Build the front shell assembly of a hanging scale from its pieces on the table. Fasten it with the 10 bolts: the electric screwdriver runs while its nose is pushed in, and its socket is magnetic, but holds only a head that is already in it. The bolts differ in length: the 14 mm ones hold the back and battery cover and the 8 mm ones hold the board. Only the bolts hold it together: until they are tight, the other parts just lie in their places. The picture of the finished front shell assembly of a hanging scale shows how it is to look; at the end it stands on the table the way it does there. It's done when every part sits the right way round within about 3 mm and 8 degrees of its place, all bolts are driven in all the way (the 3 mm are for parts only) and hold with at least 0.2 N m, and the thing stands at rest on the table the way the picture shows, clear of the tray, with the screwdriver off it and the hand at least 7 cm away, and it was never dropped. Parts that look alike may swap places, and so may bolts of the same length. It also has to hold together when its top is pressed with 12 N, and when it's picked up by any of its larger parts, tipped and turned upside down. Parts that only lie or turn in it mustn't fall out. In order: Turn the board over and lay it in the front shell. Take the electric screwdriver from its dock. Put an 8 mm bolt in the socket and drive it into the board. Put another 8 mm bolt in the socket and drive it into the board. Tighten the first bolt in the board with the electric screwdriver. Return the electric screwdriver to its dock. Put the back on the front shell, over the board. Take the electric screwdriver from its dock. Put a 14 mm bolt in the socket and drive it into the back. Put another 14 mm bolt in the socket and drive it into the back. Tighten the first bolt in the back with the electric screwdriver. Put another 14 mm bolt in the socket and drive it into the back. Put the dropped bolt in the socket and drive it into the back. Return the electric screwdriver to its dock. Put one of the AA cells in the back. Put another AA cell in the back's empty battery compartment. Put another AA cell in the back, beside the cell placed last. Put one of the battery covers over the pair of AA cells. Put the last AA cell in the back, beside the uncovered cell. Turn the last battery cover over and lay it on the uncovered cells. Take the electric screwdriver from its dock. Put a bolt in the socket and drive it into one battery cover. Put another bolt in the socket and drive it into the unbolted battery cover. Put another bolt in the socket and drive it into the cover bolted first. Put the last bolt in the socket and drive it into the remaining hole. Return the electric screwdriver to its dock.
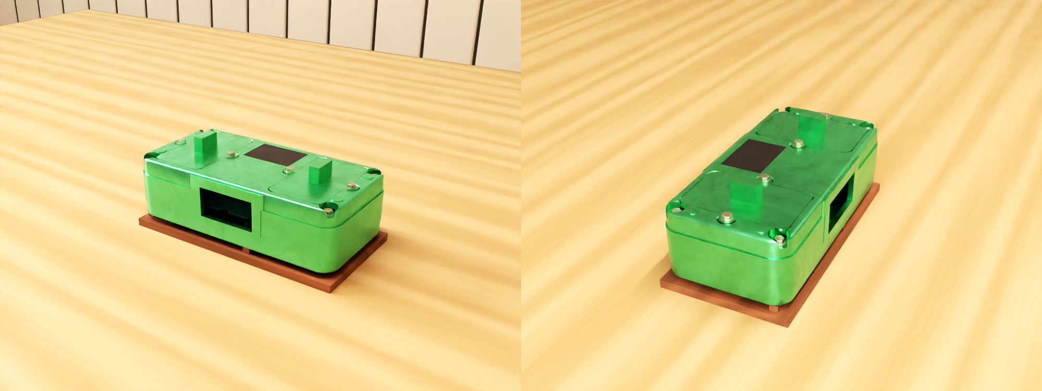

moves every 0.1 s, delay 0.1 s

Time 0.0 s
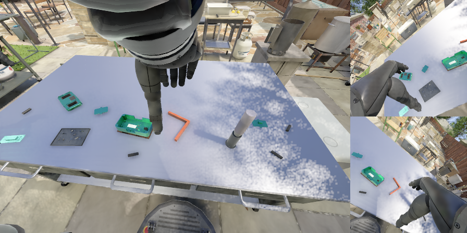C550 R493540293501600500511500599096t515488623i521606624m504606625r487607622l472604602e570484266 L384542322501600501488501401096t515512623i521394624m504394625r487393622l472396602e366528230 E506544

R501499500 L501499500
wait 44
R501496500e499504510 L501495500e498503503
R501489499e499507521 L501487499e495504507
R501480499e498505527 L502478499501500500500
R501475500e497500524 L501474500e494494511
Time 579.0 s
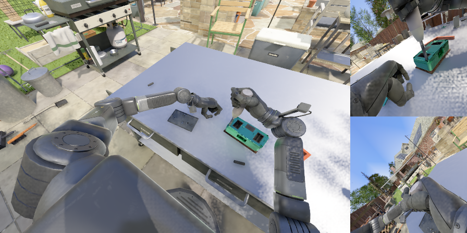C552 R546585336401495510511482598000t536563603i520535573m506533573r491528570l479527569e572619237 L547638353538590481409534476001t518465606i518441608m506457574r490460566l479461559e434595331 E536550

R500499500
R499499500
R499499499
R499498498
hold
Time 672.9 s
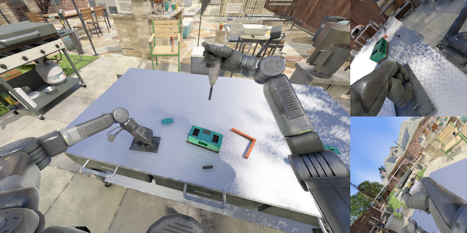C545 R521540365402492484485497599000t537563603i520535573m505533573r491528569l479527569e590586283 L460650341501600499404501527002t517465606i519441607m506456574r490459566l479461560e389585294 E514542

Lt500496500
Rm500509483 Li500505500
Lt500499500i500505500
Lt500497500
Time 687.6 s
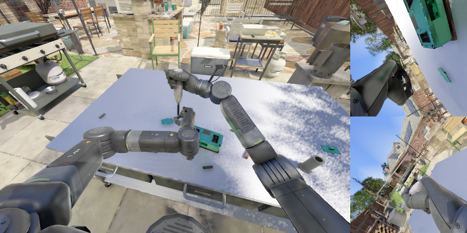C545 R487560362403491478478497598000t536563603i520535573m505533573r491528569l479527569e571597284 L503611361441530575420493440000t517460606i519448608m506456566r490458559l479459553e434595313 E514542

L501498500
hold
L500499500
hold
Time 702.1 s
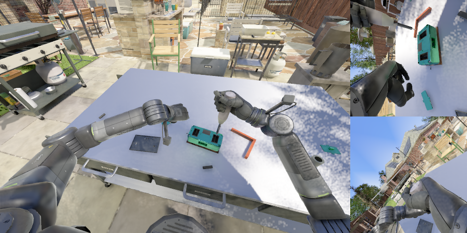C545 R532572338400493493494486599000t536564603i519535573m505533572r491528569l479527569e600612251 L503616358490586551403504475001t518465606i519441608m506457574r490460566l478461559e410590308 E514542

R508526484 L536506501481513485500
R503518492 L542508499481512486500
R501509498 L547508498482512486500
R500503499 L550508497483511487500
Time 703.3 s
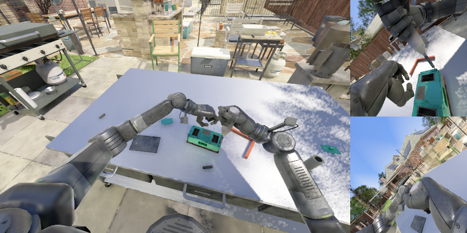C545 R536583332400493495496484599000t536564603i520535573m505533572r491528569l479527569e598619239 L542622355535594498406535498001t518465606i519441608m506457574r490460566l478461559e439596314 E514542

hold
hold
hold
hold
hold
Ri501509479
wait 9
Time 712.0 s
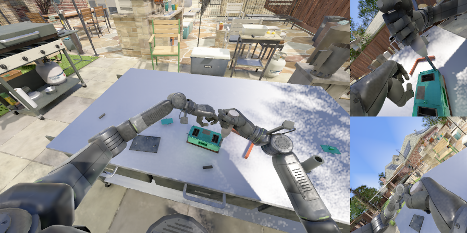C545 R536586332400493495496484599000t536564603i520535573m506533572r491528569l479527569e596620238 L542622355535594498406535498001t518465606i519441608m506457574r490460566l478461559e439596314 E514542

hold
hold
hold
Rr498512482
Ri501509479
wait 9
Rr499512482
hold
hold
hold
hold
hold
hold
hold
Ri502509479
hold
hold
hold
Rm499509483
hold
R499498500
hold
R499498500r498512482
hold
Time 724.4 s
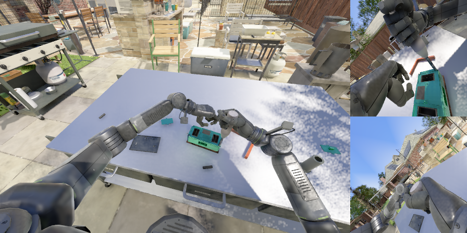C545 R536587332400494495496483599000t536564603i519535573m505533572r491528569l479527569e596620238 L542622355535594498406535498001t518465606i519441608m506457574r490460566l478461559e439596314 E514542

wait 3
Rr498512482
hold
hold
R499499500
R499499501
R499500501
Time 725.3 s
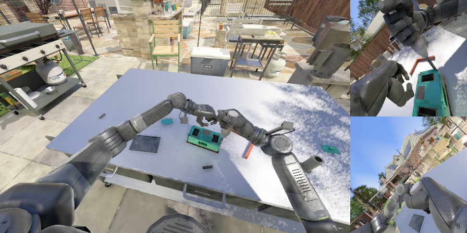C545 R536587332400493495496483599000t536564603i519535573m505533572r491528569l479527569e596620238 L542622355535594498406535498001t518465606i519441608m506457574r490460566l478461559e439596314 E514542

R499500500
R498500499
Ri502509479
R499500498
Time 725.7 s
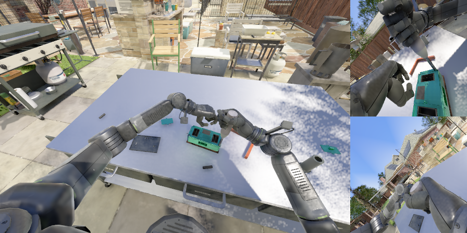C545 R536587333400494495496484599000t536564603i519535573m505533572r491528569l479527569e596620239 L542622355535594498406535498001t518465606i519441608m506457574r490460566l478461559e439596314 E514542

R500499498r499512482
Rm500509483
R501499499
hold
R500499500
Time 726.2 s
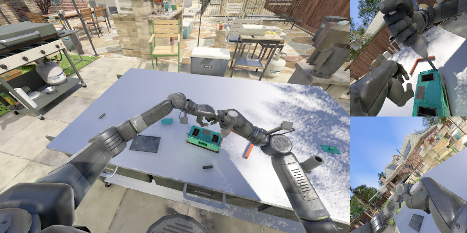C545 R536587333400494495496483599000t537564603i520535573m506533572r491528569l479527569e596620238 L542623355535594498406535498001t518465606i519441608m506457574r490460566l478461559e439596314 E514542

R500498500
hold
R499498500
R499498499i501509479
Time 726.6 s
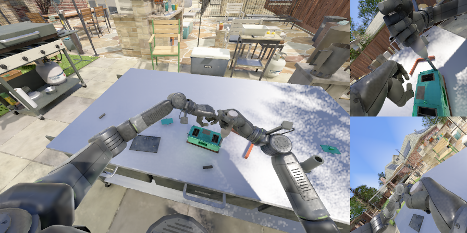C545 R536587333400494495496484599000t537564603i520535572m506533572r491528569l479527569e596620238 L542622355535594498406535498001t518465606i519441608m506457574r490460566l478461559e439596314 E514542

hold
hold
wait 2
Rr498512482
Re479512501
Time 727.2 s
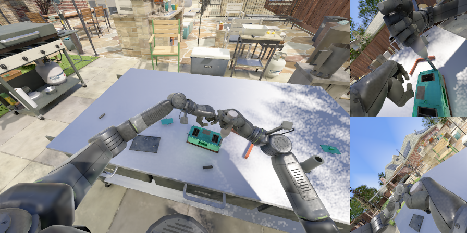C545 R536587333400493495496484599000t536564603i519535573m506533572r491528569l479527569e596620238 L542622355535594498406535498001t518465606i519441608m506457574r490460566l478461559e439596314 E514542

hold
hold
hold
hold
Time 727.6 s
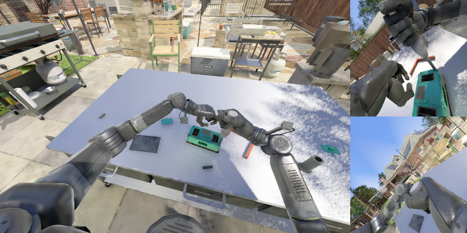C545 R536587333400493495496484599000t536564603i519535573m506533572r491528569l479527569e591623239 L542622355535594498406535498001t518465606i519441608m506457574r490460566l478461559e439596314 E514542

hold
hold
hold
hold
hold
hold
Rr499512482
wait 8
Ri502509479
hold
hold
hold
hold
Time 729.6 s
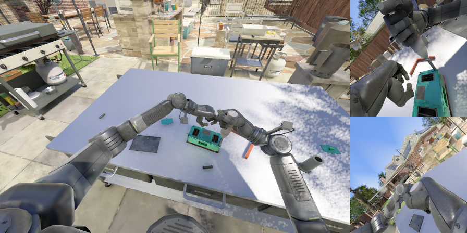C545 R536587333400493495496484599000t537564603i520535573m506533572r491528569l479527569e590623239 L542623355535594498406535498001t518465606i519441608m506457574r490460566l478461559e439596314 E514542

R499499499m499510484r498512482
R499502499
R499505499
R499507500500500500500
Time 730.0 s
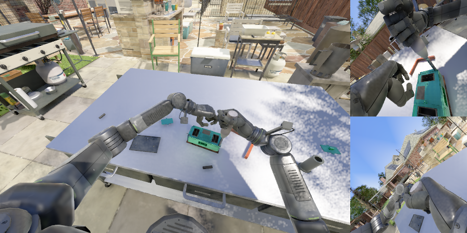C545 R536587333400494495496483599000t537564603i520535573m505533572r491528569l479527569e590623239 L542622355535594498406535498001t518465606i519441608m506457574r490460566l478461559e439596314 E514542

R500505500
R500503500500500501500i501509479
R500503500
R500504500
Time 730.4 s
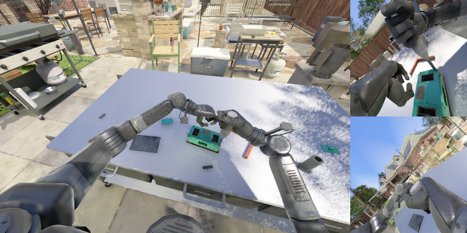C545 R536588333400493495496483599000t536564603i520535573m505533572r491528569l479527569e590624239 L542623355535594498406535498001t518465606i519441608m506457574r490460566l478461559e440596314 E514542

hold
hold
hold
hold
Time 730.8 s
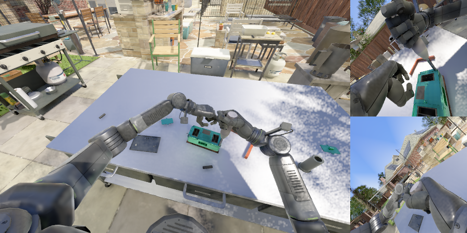C545 R536588333400494495497483599000t536564603i520535573m505533572r491528569l479527569e590624239 L542623355535594498406535498001t518465606i519441608m506457574r490460566l478461559e440596314 E514542

hold
hold
Rm500509484r499512482
hold
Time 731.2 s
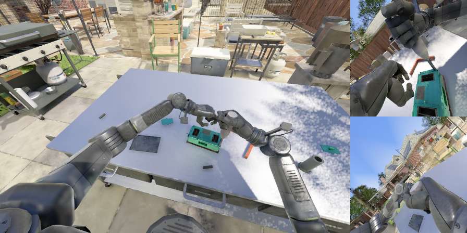C545 R536589333400494495497483599000t536564603i520535573m505533572r491528569l479527569e590624239 L542622355535594498406535498001t518465606i519441608m506457574r490460566l478461559e440596314 E514542

hold
hold
hold
R499503499
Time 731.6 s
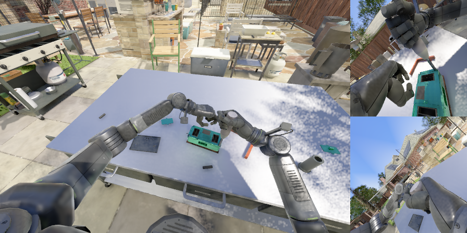C545 R536589333400494495497483599000t536564603i520535573m506533572r492528569l479527569e590624239 L542622355535594498406535498001t518465606i519441608m506457574r490460566l478461559e440596314 E514542

hold
hold
hold
R500503500e480509500
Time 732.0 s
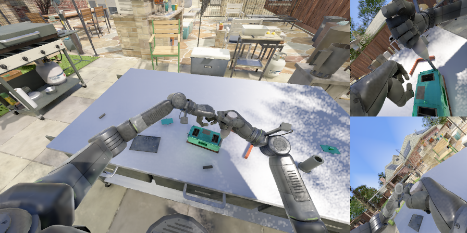C545 R536589333400494495496483599000t536564603i520535573m506533572r492528569l479527569e590624239 L542622355535594498406535498001t518465606i519441608m506457574r490460566l478461559e440596314 E514542

hold
hold
Rr498512482
hold
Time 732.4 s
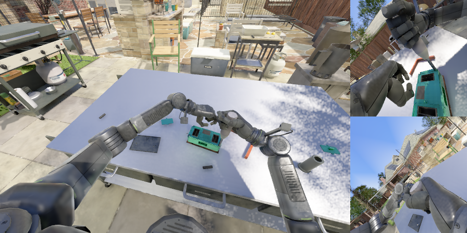C545 R536589333400494495497483599000t536564603i520535573m506533572r492528569l479527569e586626239 L542623355535594498406535498001t518465606i519441608m506457574r490460566l478461559e440596314 E514542

R500504500
hold
hold
R499503499
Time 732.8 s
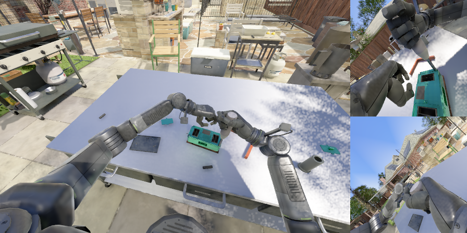C545 R536589333400493495497483599000t536564603i520535573m506533572r491528569l479527569e586626239 L542623355535594498406535498001t518465606i519441608m506457574r490460566l478461559e440596314 E514542

hold
hold
R500504500
hold
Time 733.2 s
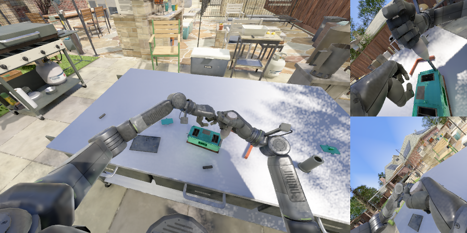C545 R536589333400494495497483599000t536564603i520535573m506533572r491528569l479527569e586626239 L542623355535594498406535498001t518465606i519441608m506457574r490460566l478461559e440596314 E514542

hold
Rm500509483
hold
hold
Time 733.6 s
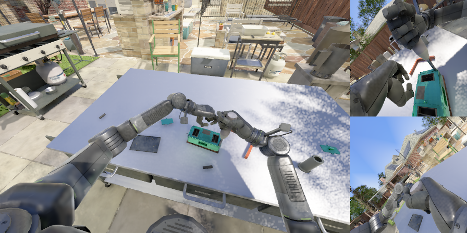C545 R536589333400494495497483599000t536564603i520535573m506533572r491528569l479527569e586626239 L542623355535594498406535498001t518465606i519441608m506457574r490460566l478461559e440596314 E514542

R499504499
hold
hold
hold
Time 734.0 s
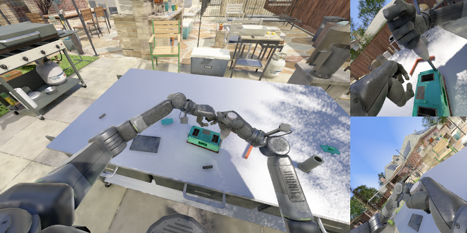C545 R536590333400494495497483599000t536564603i520535573m506533572r491528569l479527569e586626239 L542623355535594498406535498001t518465606i519441608m506457574r490460566l478461559e440596314 E514542

hold
R500503500500500502500
R500504500
hold
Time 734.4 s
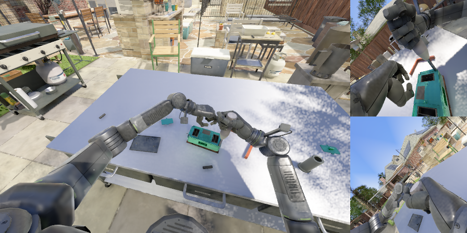C545 R536590333400493496497483599000t536564603i520535573m506533572r491528569l479527569e585626239 L542623355535594498406535498001t518465606i519441608m506457574r490460566l478461559e440596314 E514542

hold
Rt497510494m499510484
hold
hold
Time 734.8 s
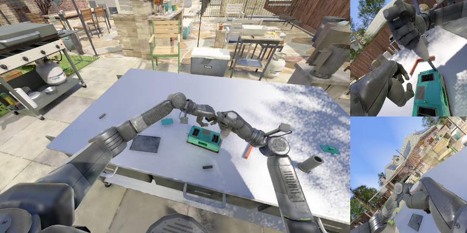C545 R536590333400493495497483599000t536564603i520535573m505533572r491528569l479527568e585626239 L542623355535594498406535498001t518465606i519441608m506457574r490460566l478461559e440596314 E514542

hold
Rl499513478
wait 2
Re484507500
hold
R499502500500500501500
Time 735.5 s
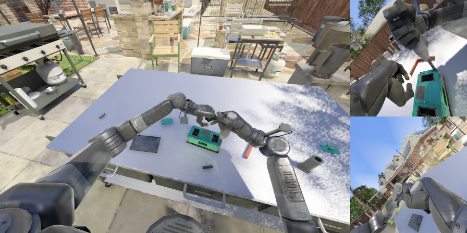C545 R536590333400493496497483599000t536564603i520535573m505533572r491528569l479527569e584627239 L542623355535594498406535498001t518465606i519441608m506457574r490460566l478461559e440596314 E514542

R499500499500499500500i502509479
R501498498501499500500
R502498496502500501500
R504498492505500502500
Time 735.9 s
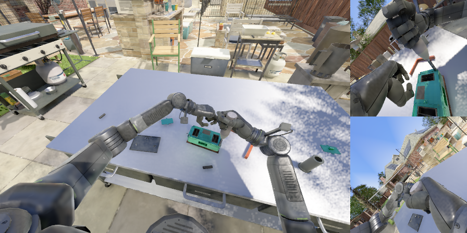C545 R536589333400494495496483598000t536564603i520535572m505533572r491528569l479527569e583627239 L542623355535594498406535498001t518465606i519441608m506457574r490460566l478461559e440596314 E514542

R506499487509500503500l498513478
R507500482512500504500
R508501480513500505500
R508502479514500505500
